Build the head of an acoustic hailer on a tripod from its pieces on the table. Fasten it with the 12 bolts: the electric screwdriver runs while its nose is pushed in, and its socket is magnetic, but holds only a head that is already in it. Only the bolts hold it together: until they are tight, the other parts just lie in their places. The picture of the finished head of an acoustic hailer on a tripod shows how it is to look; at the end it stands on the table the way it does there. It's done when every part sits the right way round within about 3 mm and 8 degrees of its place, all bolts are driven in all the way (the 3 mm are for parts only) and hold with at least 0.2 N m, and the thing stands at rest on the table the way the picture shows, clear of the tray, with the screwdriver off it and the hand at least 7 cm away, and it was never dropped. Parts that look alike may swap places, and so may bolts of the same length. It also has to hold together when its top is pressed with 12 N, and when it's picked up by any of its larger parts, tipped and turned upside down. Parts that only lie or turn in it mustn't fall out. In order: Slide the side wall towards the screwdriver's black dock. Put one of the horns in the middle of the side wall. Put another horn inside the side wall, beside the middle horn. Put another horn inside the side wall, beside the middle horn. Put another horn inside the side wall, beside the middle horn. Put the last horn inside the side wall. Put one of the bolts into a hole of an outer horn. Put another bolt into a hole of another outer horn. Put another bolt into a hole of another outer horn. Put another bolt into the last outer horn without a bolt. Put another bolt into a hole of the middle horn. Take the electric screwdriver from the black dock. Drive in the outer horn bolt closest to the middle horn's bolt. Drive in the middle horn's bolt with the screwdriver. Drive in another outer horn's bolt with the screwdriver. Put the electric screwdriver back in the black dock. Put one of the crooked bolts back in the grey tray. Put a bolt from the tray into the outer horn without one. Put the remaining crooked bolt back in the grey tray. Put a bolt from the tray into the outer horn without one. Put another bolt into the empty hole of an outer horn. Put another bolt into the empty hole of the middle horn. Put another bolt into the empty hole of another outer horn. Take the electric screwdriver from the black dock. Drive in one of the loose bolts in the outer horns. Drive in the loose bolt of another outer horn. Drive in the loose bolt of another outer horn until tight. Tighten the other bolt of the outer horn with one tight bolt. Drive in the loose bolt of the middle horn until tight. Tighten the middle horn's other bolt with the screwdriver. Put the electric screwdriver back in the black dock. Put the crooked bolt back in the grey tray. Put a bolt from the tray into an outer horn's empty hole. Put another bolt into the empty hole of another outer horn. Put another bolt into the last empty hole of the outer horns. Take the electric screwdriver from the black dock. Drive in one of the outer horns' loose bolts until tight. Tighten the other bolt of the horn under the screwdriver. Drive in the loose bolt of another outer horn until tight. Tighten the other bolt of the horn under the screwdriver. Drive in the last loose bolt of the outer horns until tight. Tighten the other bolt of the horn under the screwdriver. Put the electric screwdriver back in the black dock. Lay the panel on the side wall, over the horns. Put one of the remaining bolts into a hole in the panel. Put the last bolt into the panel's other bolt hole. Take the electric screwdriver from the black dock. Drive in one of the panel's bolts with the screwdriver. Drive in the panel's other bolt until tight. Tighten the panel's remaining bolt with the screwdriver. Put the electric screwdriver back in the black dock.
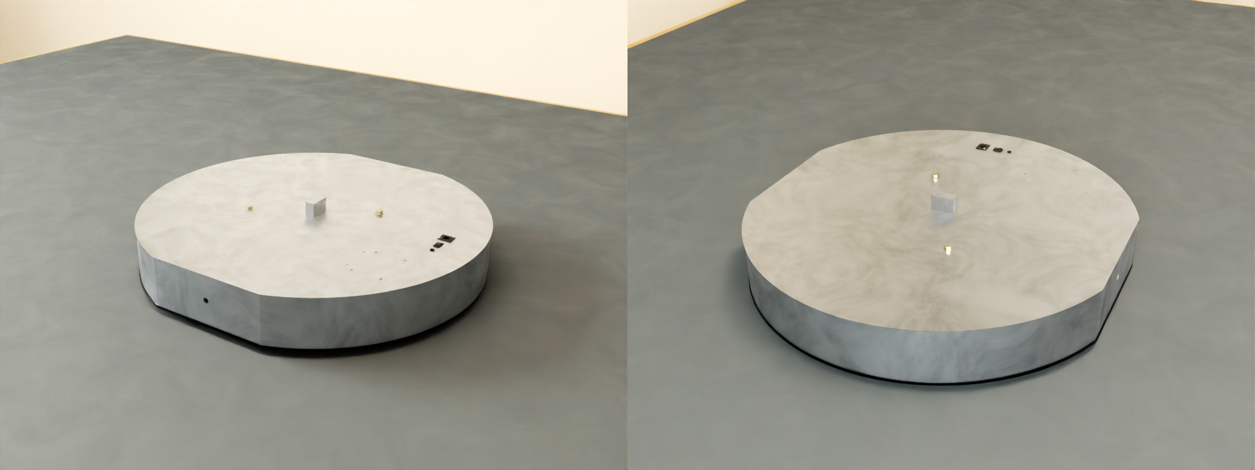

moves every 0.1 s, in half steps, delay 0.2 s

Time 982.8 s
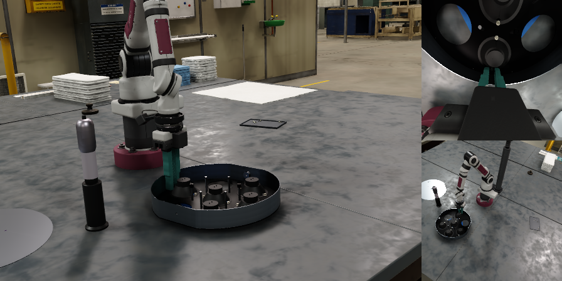C516 R470605527498600499438498422012

hold
R500500500500500500497
hold
hold
R500500500500500500504
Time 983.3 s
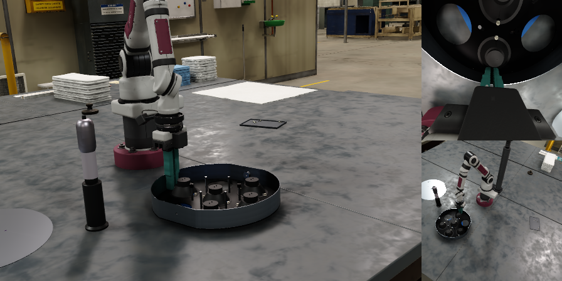C516 R470605527498600499438498422006

hold
hold
hold
hold
hold
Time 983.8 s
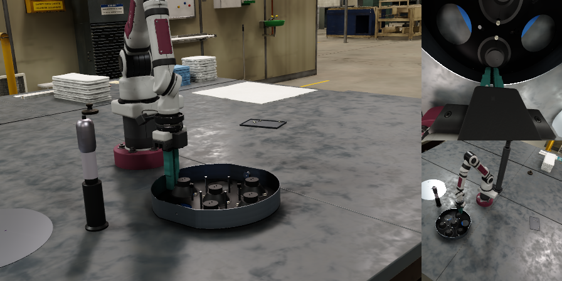C516 R470605527498600499438498422006

hold
hold
hold
hold
hold
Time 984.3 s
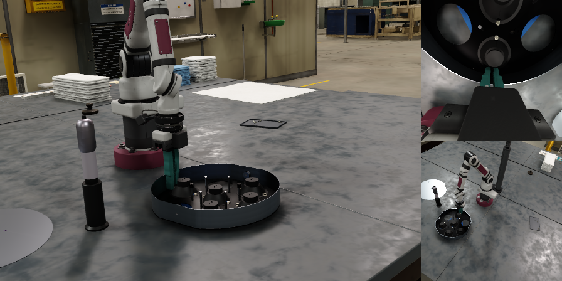C516 R470605527498600499438498422006

R502494500
R502488502
hold
hold
hold
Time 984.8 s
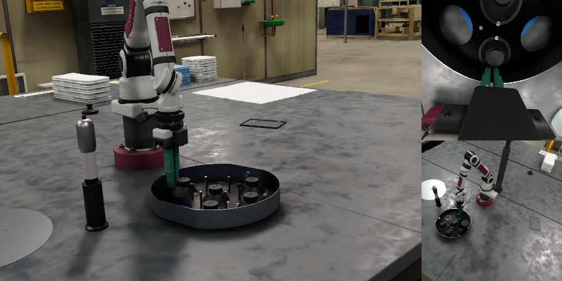C516 R471603527498600499438498422006

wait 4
R500494500
R500476500
R500456500
R508440506504502500500
R525434517508506500500
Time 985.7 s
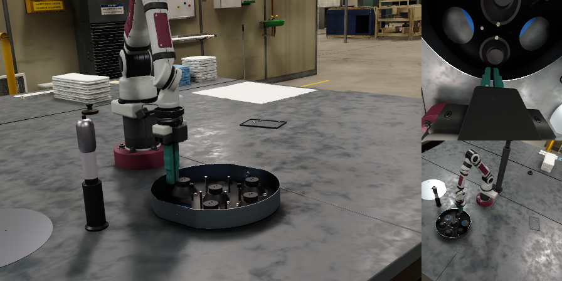C516 R471599527498600499438498422006

R556446531510510497500
R583466543514514493500
R599486552515516491500
R606498558517516489500
R606504564519516489500
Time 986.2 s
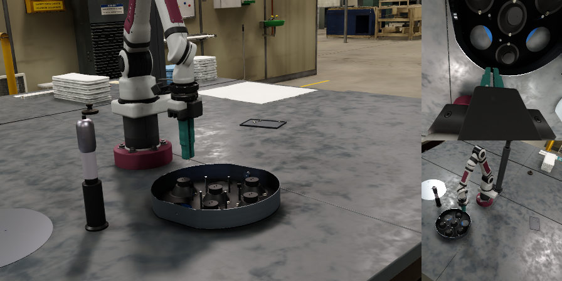C516 R486587535500600507430505428006

R600508568519516489500
R595510577522516493500
R587510585524516495500
R578508592526514496500
R568506596526514498500
